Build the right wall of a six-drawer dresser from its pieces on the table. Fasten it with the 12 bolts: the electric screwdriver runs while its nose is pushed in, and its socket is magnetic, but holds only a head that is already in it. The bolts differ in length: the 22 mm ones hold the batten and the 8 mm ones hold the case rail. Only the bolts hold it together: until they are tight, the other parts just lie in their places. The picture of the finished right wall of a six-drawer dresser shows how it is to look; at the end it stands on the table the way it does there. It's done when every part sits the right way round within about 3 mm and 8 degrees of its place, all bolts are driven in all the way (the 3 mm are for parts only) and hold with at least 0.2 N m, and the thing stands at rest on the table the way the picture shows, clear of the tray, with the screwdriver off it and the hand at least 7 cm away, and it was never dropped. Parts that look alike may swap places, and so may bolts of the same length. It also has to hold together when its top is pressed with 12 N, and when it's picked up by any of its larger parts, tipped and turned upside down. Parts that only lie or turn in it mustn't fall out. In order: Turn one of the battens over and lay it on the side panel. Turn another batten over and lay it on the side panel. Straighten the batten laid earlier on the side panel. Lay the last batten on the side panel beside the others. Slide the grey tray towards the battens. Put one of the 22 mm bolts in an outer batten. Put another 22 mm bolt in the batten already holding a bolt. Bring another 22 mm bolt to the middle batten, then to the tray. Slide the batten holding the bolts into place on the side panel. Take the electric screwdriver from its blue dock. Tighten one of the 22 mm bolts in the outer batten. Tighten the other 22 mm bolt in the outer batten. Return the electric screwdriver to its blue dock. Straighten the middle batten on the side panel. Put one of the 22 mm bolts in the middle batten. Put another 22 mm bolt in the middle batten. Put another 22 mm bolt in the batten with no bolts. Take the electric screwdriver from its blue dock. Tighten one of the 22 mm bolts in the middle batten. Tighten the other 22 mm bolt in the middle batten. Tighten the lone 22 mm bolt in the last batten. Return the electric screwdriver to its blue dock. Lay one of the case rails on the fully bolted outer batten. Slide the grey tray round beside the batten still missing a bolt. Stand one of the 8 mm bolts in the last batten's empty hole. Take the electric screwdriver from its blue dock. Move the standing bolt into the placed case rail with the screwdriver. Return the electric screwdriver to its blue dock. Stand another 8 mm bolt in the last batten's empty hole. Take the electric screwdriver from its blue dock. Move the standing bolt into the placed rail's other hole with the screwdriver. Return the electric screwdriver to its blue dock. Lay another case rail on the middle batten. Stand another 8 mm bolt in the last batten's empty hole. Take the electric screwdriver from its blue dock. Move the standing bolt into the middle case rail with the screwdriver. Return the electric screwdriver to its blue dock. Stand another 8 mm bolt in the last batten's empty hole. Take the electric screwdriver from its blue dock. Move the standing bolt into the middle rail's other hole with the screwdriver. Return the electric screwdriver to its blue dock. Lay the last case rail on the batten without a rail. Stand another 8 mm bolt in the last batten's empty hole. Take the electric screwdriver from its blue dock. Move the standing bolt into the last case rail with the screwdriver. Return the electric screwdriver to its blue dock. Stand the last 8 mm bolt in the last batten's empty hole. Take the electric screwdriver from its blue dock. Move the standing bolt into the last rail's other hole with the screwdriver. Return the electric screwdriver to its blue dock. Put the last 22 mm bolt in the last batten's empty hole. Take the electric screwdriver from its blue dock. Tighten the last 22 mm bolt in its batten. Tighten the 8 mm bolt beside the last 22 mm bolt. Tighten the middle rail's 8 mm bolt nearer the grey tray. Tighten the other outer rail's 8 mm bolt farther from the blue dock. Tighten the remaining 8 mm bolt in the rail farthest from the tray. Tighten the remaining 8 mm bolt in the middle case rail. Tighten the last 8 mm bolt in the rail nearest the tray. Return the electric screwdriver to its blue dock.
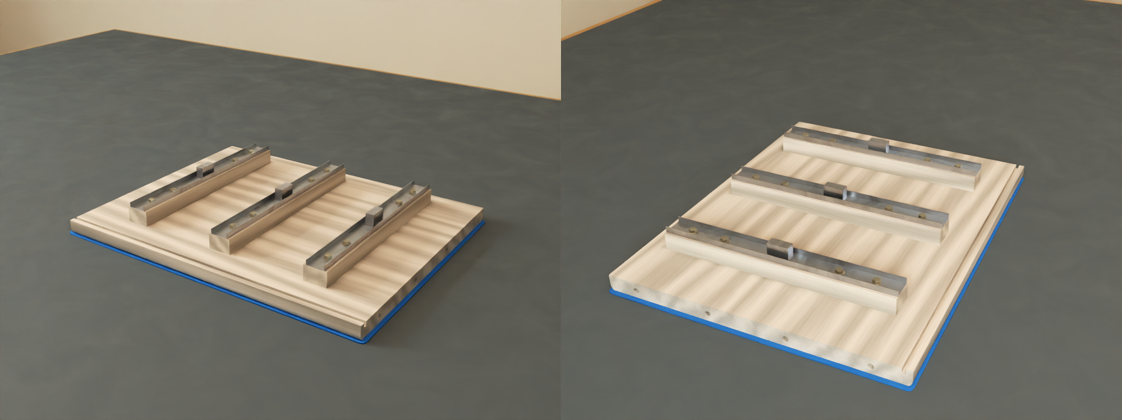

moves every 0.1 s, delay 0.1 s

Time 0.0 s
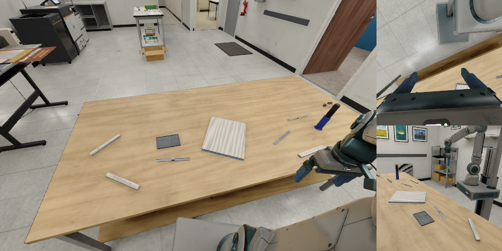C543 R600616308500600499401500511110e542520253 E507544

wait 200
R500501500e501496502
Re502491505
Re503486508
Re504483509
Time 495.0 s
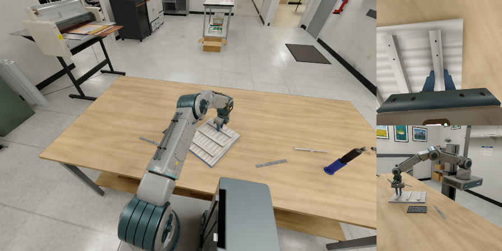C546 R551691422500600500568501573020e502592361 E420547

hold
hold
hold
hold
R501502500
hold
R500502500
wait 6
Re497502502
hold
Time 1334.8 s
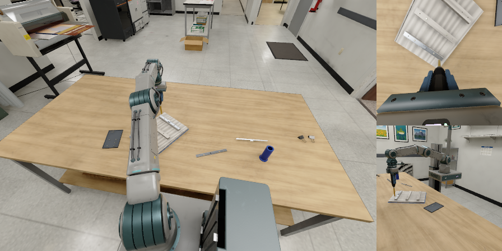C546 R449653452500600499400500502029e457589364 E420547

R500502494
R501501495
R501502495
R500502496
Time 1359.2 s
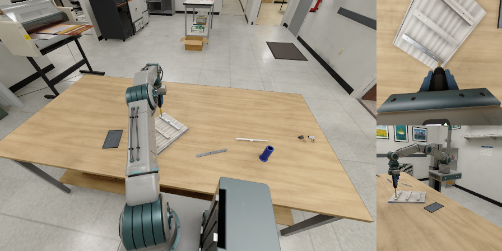C546 R449657449500600500400500502029e456583362 E420547

R501500501
hold
hold
R500500500
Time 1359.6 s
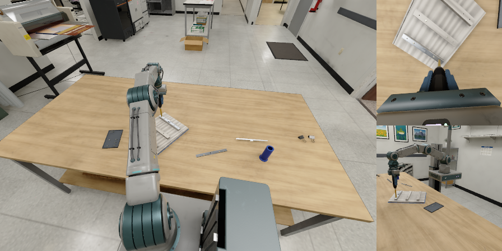C546 R450657449500600499400500502029e457584363 E420547

hold
R500499500
R500499500
hold
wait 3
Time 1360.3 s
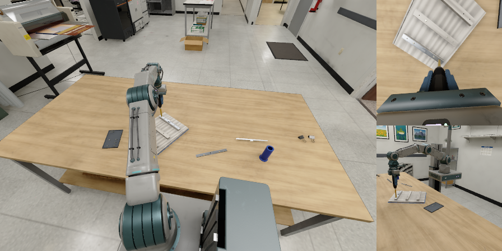C546 R449657449500600499400500502029e457584362 E420547

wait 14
R501500499
hold
R501500500
R500500501
R500500502
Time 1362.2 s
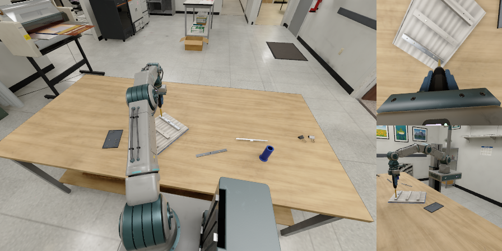C546 R450657449500600499400500502029e457584362 E420547

R500499501
R500499500
R499499499
R499499499
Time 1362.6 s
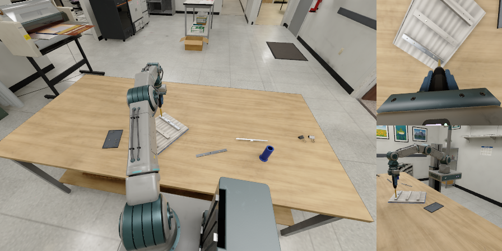C546 R449657449500600499400500502029e456584362 E420547

hold
R501499500
hold
R502500500
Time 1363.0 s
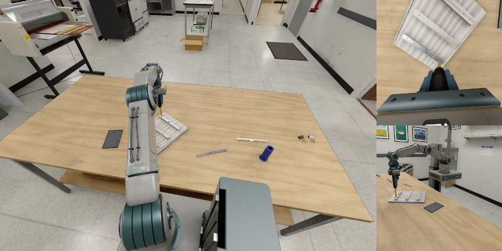C546 R449657449500600499400500502029e457584362 E420547

hold
R500500501
hold
R498500501
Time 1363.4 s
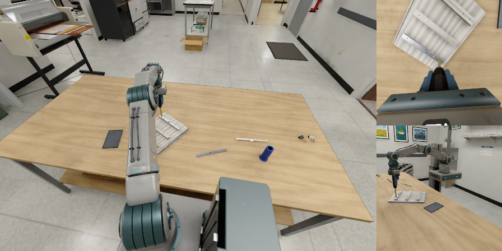C546 R449657449500600499400500502029e457585363 E420547

R499500500
R500499500
hold
R501499500
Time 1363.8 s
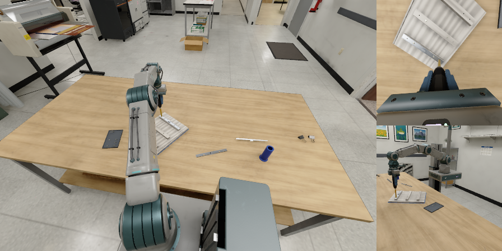C546 R449657449501600499400501502029e456584362 E420547

hold
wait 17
R500500500
R500502500
R500504500
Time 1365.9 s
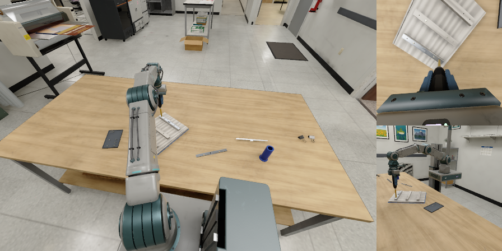C546 R449657449500600499400500502029e456584363 E420547

R501506500
R501506501
hold
hold
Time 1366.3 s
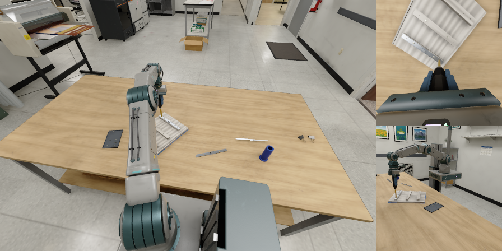C546 R449658450500600499400500502029e457585363 E420547

R500504500
hold
hold
hold
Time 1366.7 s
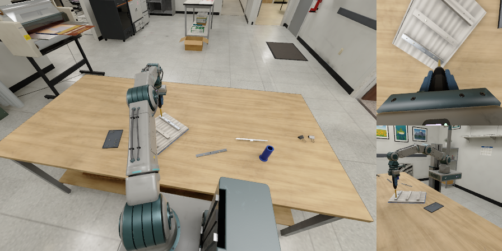C546 R449658449500600499400500502029e457584363 E420547

hold
hold
hold
hold
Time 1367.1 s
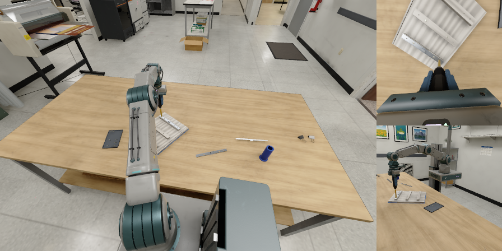C546 R449658449500600499400500502029e456584363 E420547

hold
hold
R500501500
R501499500
